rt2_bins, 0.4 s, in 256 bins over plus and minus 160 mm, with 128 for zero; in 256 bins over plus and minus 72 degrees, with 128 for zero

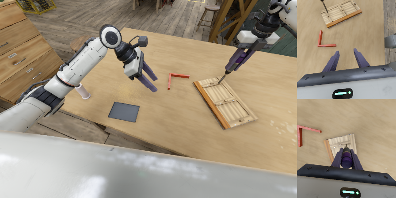R 635 -356 149, 1 0 -100, 6 -100 0, 29. L 479 31 136, 5 -57 -82, -100 -8 0, 60. Base. Camera 139 10 520, 54 8 -84, 14 -99 0

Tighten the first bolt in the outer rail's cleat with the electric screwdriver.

0 128 128 125 128 128 128 255 128 128 128 128 128 128 136 128 128 128
